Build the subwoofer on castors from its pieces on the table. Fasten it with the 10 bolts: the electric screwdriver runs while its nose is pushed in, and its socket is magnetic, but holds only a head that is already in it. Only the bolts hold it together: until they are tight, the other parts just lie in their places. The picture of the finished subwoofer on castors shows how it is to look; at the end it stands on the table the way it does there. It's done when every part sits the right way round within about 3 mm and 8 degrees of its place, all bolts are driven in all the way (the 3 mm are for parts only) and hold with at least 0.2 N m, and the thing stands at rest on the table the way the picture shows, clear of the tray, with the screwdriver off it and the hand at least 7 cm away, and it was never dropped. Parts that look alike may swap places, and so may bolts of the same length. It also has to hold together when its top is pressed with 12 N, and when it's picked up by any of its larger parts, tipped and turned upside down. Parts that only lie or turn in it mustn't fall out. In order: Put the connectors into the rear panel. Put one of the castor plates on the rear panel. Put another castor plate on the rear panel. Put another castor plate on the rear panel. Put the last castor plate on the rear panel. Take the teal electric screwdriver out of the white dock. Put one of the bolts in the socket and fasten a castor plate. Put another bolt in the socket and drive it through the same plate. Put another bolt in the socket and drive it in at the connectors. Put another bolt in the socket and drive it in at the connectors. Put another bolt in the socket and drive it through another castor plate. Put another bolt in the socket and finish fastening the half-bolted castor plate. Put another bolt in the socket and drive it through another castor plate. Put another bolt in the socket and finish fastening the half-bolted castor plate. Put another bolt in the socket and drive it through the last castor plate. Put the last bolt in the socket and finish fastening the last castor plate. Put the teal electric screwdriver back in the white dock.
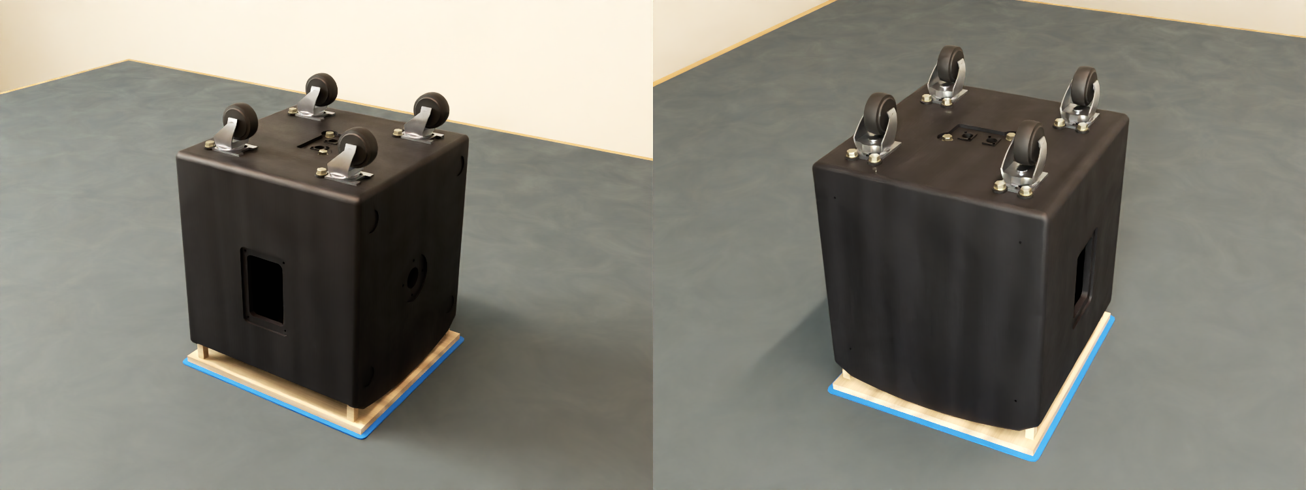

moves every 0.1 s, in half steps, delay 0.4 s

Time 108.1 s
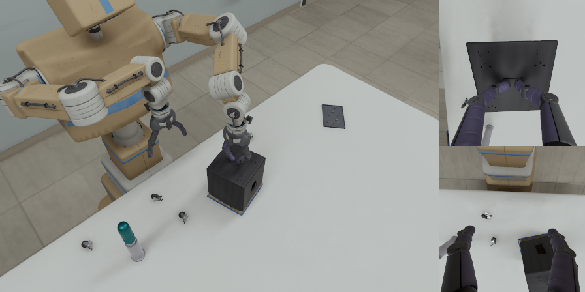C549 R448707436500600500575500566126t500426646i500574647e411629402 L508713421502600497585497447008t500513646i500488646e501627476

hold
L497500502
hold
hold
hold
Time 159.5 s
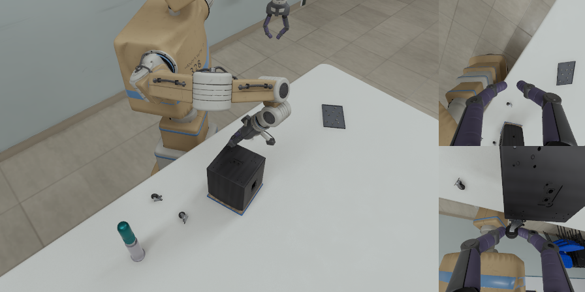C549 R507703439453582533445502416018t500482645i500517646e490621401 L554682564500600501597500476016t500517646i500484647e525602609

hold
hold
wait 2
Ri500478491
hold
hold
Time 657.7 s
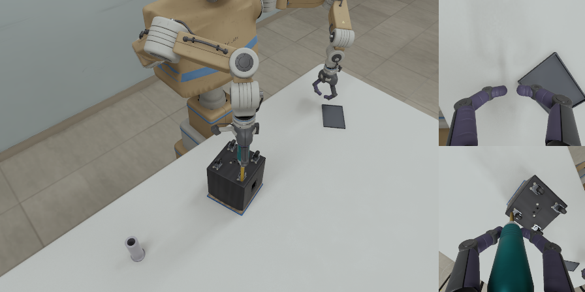C549 R512683400502600500498500600025t500478646i500520646e462605432 L615750543501600501567500426014t500516630i500485631e614650588

R500496500
R499498506
R495496503
R493496500
hold
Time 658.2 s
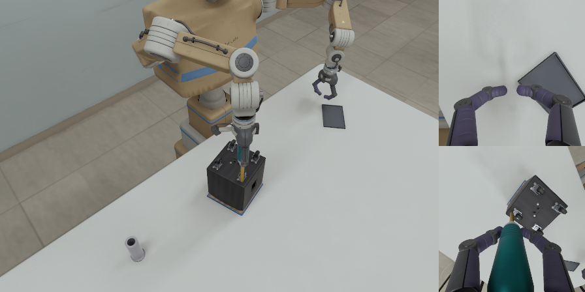C549 R512683399502600500498500600025t500478646i500520646e462605432 L615750543501600501567500426014t500516630i500485631e614650588

R501498502
R498498504
R493496505
R494498502
R497498500t500527487
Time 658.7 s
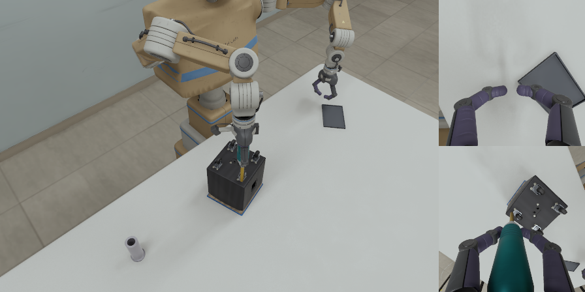C549 R512683399502600500498500600025t500478646i500520646e462605432 L615750543501600501567500426014t500516630i500485631e614650588

hold
hold
hold
hold
hold
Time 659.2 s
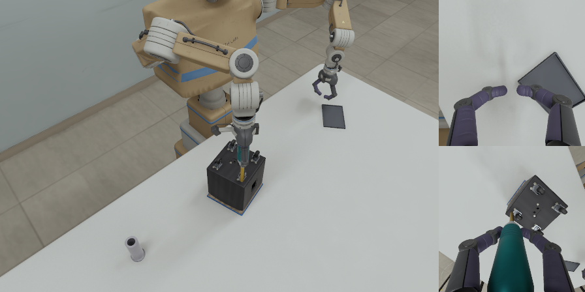C549 R512684400502600500498500600025t500478646i500520646e462605431 L615750543501600501567500426014t500516630i500485631e614650588

hold
R497498502
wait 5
R496498501
R496502501
R497504502
R498506501
R497506500
Rt500527488
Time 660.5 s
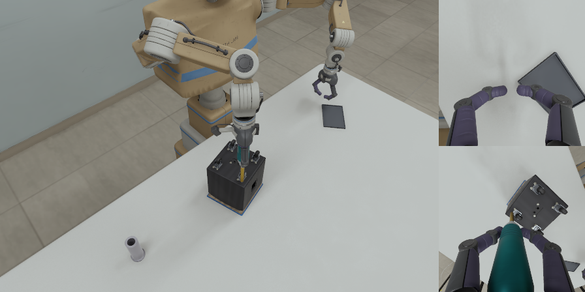C549 R512684400502600500498500600025t500478646i500520646e462605431 L615750543501600501567500426014t500516630i500485631e614650588

R496504501
hold
hold
R497504502
hold
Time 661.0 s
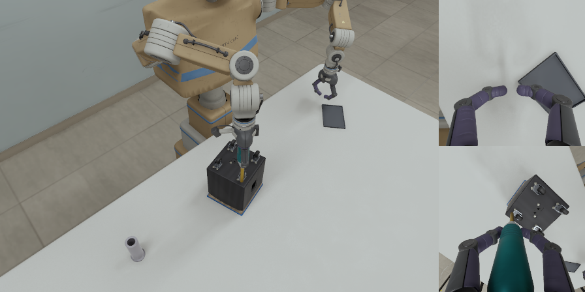C549 R512685400502600500498500600025t500479646i500520646e462606431 L615750543501600501567500426014t500516630i500485631e614650588

R496504501
R497504500
hold
R496504501
R496506501
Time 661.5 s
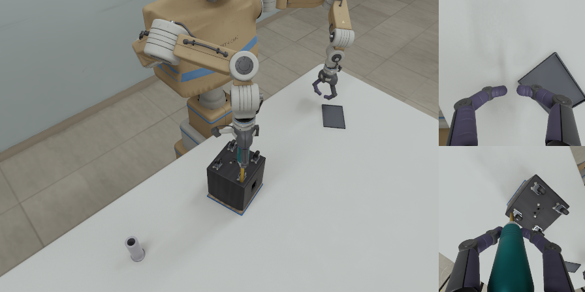C549 R512685400502600499498501600025t500479646i500520646e462606431 L615750543501600501567500426014t500516630i500485631e614650588

hold
hold
hold
hold
hold
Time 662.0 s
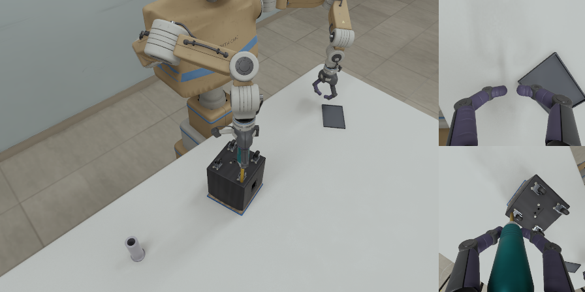C549 R512686400502600499498501600025t500479646i500520646e462606431 L615750543501600501567500426014t500516630i500485631e614650588

hold
hold
R497506502
hold
R496504501
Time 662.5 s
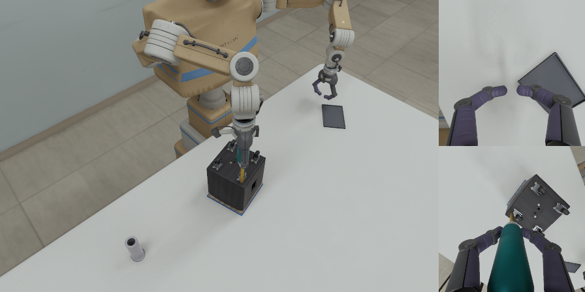C549 R512686400502600500498501600025t500479646i500520646e462607431 L615750543501600501567500426014t500516630i500485631e614650588

hold
hold
R496506501
hold
R496504501
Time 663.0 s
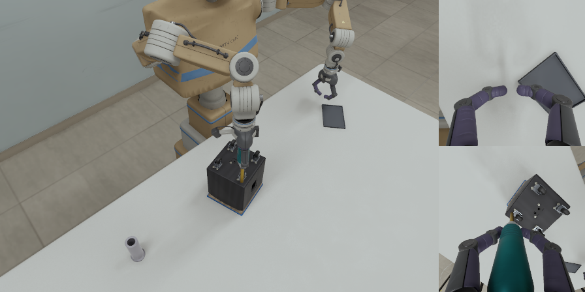C549 R512686400502600499498501600025t500479646i500520646e462607431 L615750543501600501567500426014t500516630i500485631e614650588

hold
hold
R497506500
hold
hold
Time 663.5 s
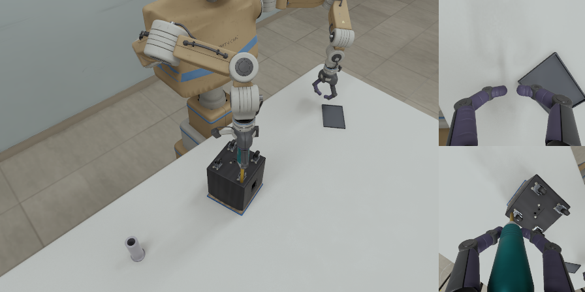C549 R512686400502600499498501600025t500479646i500520646e462607430 L615750543501600501567500426014t500516630i500485631e614650588

R496504501
hold
hold
hold
hold
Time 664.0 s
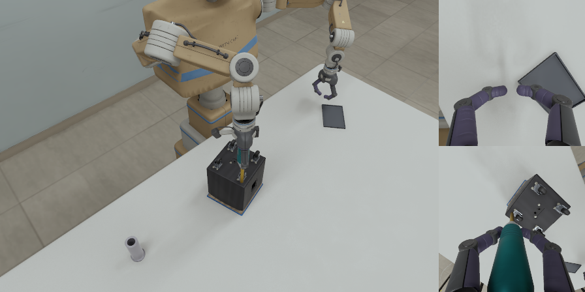C549 R512686400502600499498501600025t500479646i500520646e462607430 L615750543501600501567500426014t500516630i500485631e614650587

hold
hold
hold
hold
hold
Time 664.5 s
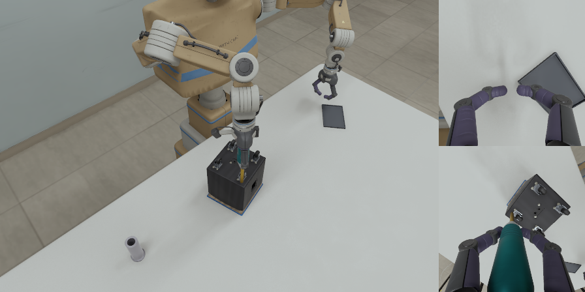C549 R512686400502600499498501600025t500479646i500520646e462607430 L615750543501600501567500426014t500516630i500485631e614650587

hold
hold
hold
hold
hold
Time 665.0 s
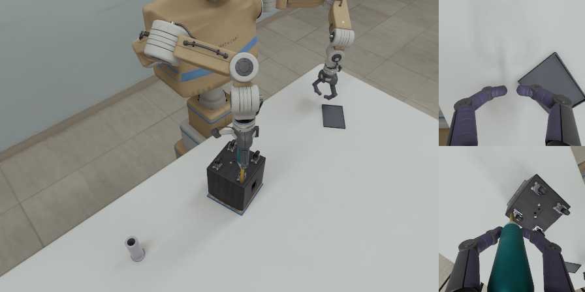C549 R512686400502600499498501600025t500479646i500520646e462607430 L615750543501600501567500426014t500516630i500485631e614650587

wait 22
R497498502
R498488501
R498472501
R498454501
R490444502500490500500
R475452506500474500500
R459472507500452500500
R442496504500434500500e455490492
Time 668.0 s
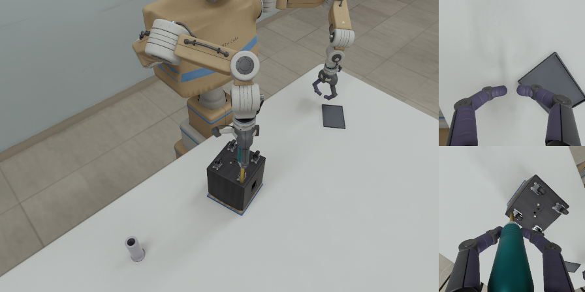C549 R512684399502600500498500600025t500478646i500520646e462606431 L615750543501600501567500426014t500516630i500485631e614650588

R433510503501422502500e447502481
R432514504501418502500
R440512505500424500500
R446512506500432500500e455508488
R455508505500446500500
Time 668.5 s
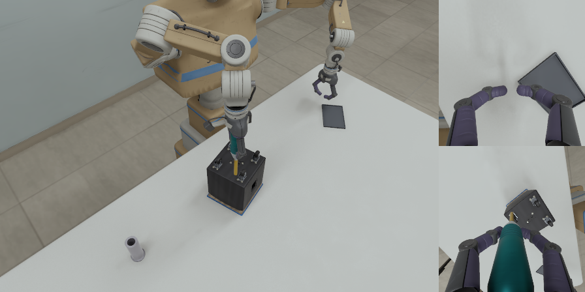C549 R505676400502600500467501594025t500478646i500520646e456600434 L615750543501600501567500426014t500516630i500485631e614650588

R466504504501460502500
R480500502501476502500
hold
R497496502500498500500
hold
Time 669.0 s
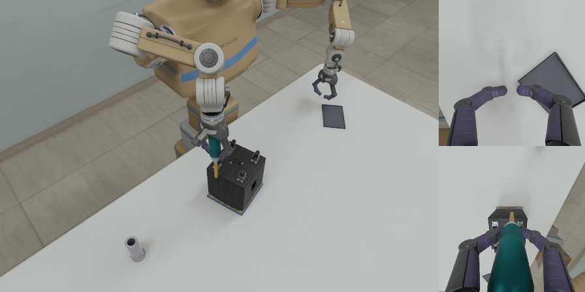C549 R491680402502600501417501555025t500478646i500520646e441601430 L615750543501600501567500426014t500516630i500485631e614650588

hold
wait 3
B499496500
B498486500
B497474500
B495463500
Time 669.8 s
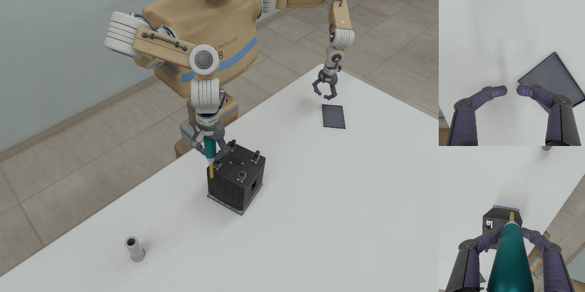C549 R489680402501600502411500546025t500478646i500520646e439600430 L615750543501600501567500426014t500516630i500485631e614650588

L493494497500500500500 B494454500
B493446500
B492440499
B491434499
B492434500
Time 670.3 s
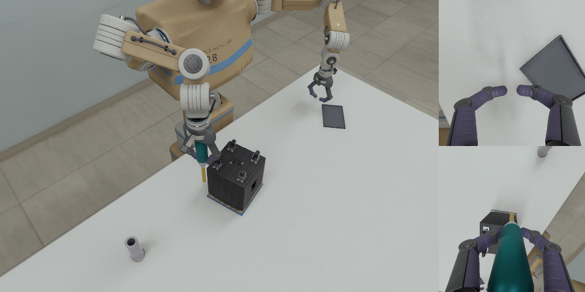C549 R481680396501600502411500546025t500478646i500520646e431601424 L607750537501600501567500426014t500516630i500485631e606650582

B492433500
B492436500
B492442500
B493450499
B494458499
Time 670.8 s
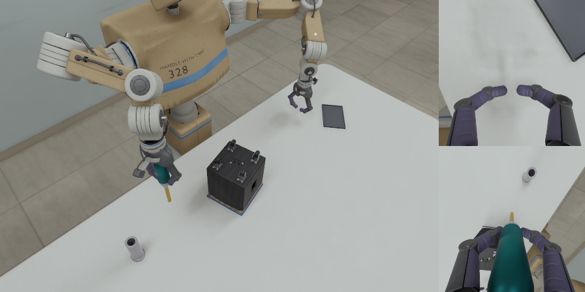C549 R454680378501600502411500546025t500478646i500520646e405600406 L581750519501600500567500425014t500516630i500485631e579650564

B496469500
B497481500
B499492500
hold
hold
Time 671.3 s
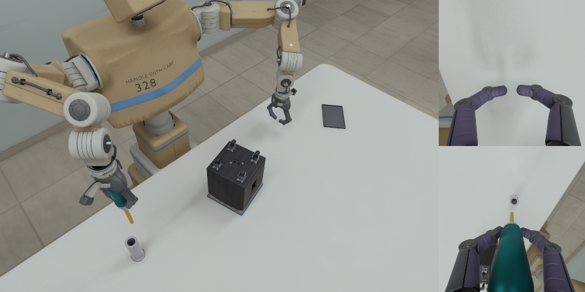C549 R429680362501600502411500546025t500478646i500520646e381600390 L556749502501600501567500425014t500516630i500485631e556650548

hold
hold
L497496500
hold
hold
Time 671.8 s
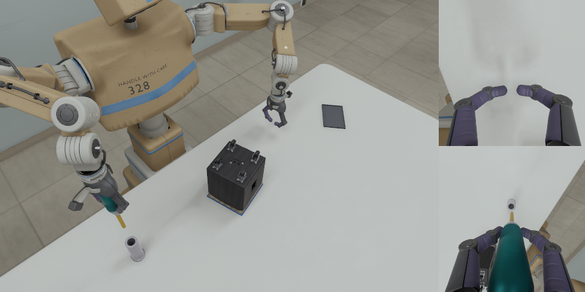C549 R426680359501600502411500546025t500478646i500520646e376600387 L553750500501600501567500425014t500516630i500485631e551650545

hold
hold
hold
hold
hold
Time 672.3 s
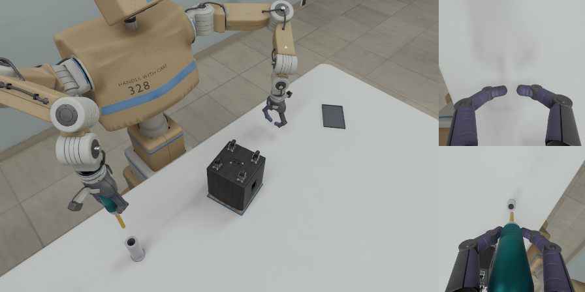C549 R426680359501600502411500546025t500478646i500520646e376600387 L553750500501600501567500425014t500516630i500485631e551650545

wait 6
R498508504
R496522505
R496538505e497532475
R495546506
R496548505
R496544505
R498536504e502532482
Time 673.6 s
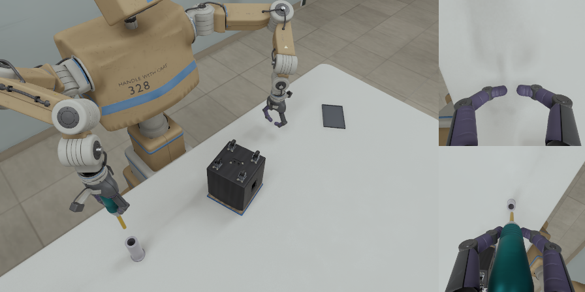C549 R426683360501600502411500546025t500478646i500520646e376602386 L553750500501600500567500425014t500516630i500485631e551650545

R498526501
R498512501
hold
hold
hold
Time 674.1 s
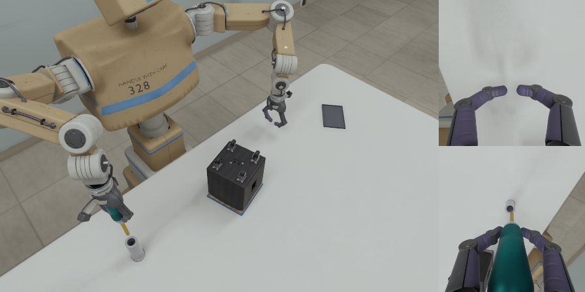C549 R425695360501600502411500546025t500478646i500520646e375610381 L553750500501600501567500425014t500516630i500485631e551650545

hold
hold
hold
hold
hold
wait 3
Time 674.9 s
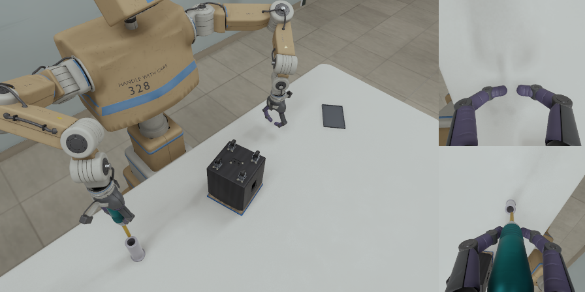C549 R426697360501600502411500546025t500478646i500520646e375612380 L553750500501600501567500425014t500516630i500485631e551650545

R498504497
R499514491
R498524490
R499530491
R498538494e506538481
R497546500
R497550502
R497552502e506544484
R498550501
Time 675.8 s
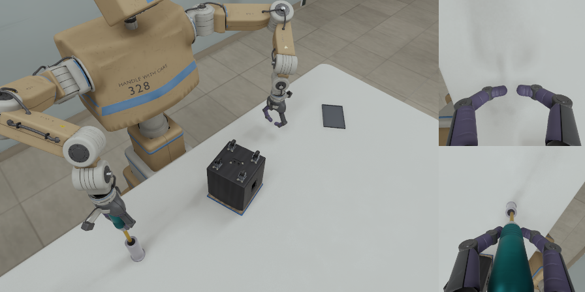C549 R426703358501600502411500546025t500478646i500520646e376615378 L553750500501600501567500425014t500516630i500485631e551650545

R497550502
R497544502
R497534502e504536492
R498518501
hold
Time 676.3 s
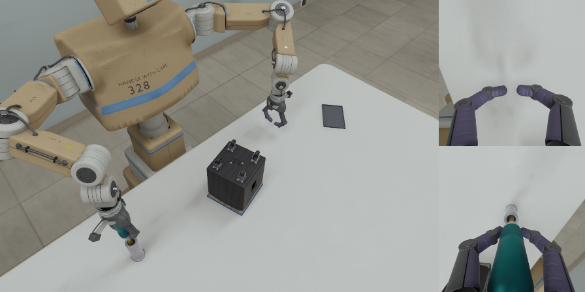C549 R426717358500600502411499546025t500478646i500520646e376626374 L553750500501600500567500425014t500516630i500485631e551650545

hold
R500498503
hold
R498500501
R498502501
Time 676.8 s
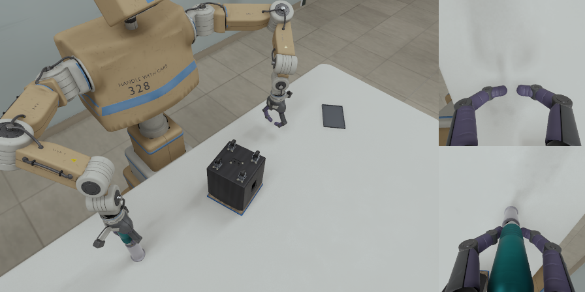C549 R425725358501600502411500546025t500478646i500520646e377632372 L553750500501600500567500425014t500516630i500485631e551650545

R498504501
R497504502
R496506501
R496506501
R496508501500500500500
R497494500
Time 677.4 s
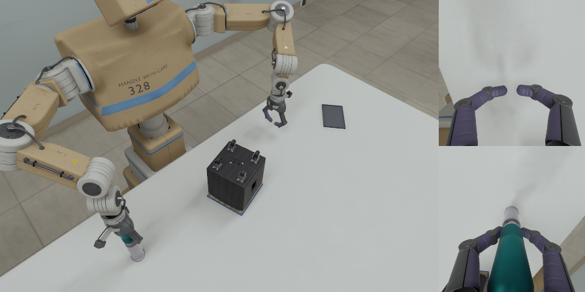C549 R426726358501600502411500546025t500478646i500520646e377633372 L553750500501600501567500425014t500516630i500485631e551650545

hold
hold
R496496501
hold
hold
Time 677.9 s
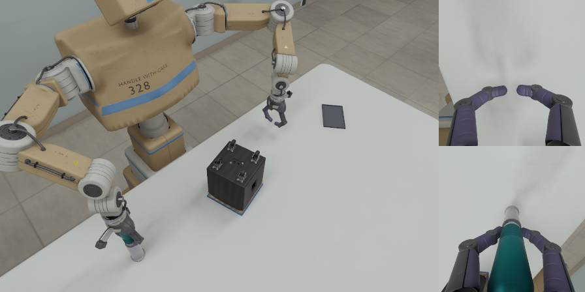C549 R426727358501600502411500546025t500478646i500520646e377633372 L553750500501600500567500425014t500516630i500485631e551650545

R496498501t500523490i500468484
Rt500510497i500485495
R494498499t500499500i500501500
Rt500497500i500503500
Rt500496500i500504500
Rt500487499i500514500
Rt500483499i500516500
Rt500489499i500512500
Rt500497500
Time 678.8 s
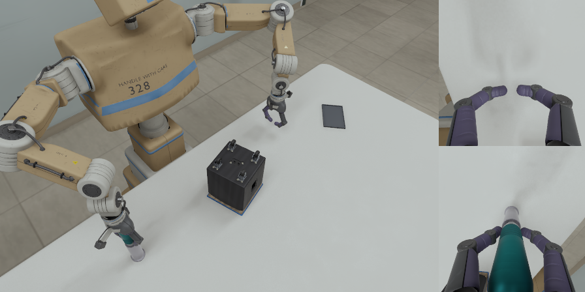C549 R426727358501600502411500546032t500475647i500523646e377633372 L553750500501600500567500425014t500516630i500485631e551650545

hold
Rt500497500i500505500
R500486503
R500468503t500497500
R498448501t500498500i500502500
R497432502
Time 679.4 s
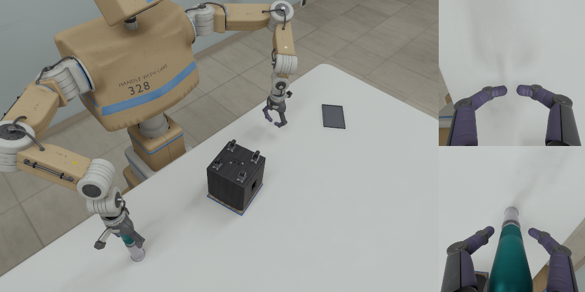C549 R425727358501600502411500546060t500461646i500538646e377633372 L553750500501600501567500425014t500516630i500485631e551650545

R497416502i500501500
R500404500e504446517
R500406500e509438523
R498418501
R497438502e511460519
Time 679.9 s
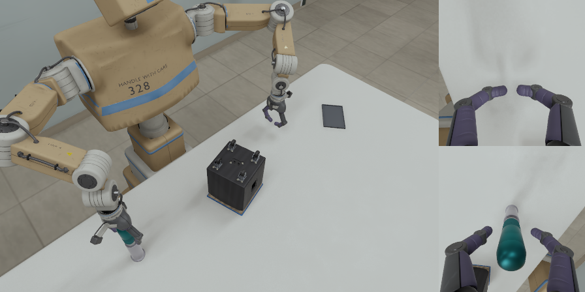C549 R425718358501600502411500546069t500457646i500542646e375628373 L553750500501600501567500425014t500516630i500485631e551650545

R497456502
R497476502e511478512
hold
hold
hold
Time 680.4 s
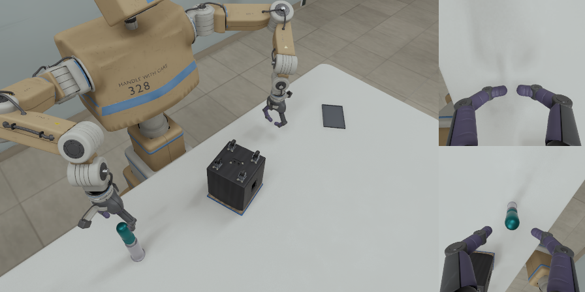C549 R426696358501600502411500546069t500456646i500543646e374615378 L553750500501600501567500425014t500516630i500485631e551650545

hold
hold
hold
hold
hold
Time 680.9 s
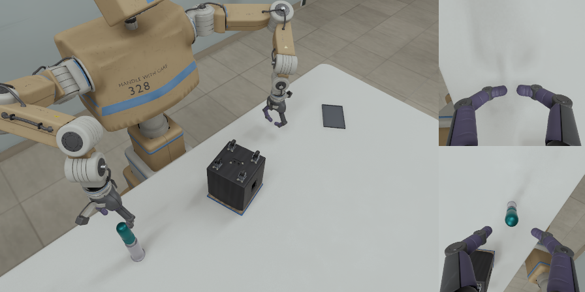C549 R425693358501600502411500546069t500456646i500543646e375612380 L553750500501600501567500425014t500516630i500485631e551651545

hold
hold
hold
hold
hold
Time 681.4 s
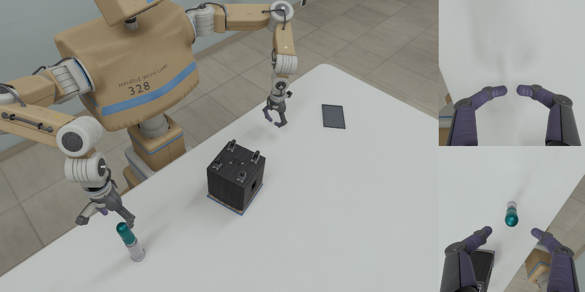C549 R425693358501600502411500546069t500456646i500543646e375612380 L553750500501600501567500425014t500516630i500485631e551651545

done
